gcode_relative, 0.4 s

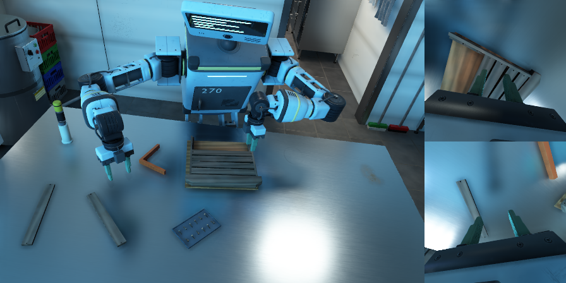R 542 -437 138, 5 4 -100, -49 87 1, 56. L 380 87 105, 1 0 -100, 99 15 0, 36. Base. Camera 1363 -285 937, -76 16 -63, 14 99 7

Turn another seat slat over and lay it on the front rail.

T1 G91 G1 X-18.5 Y-68.7 Z-50.6 A-1.4 B1.3 C0.6 S56.3
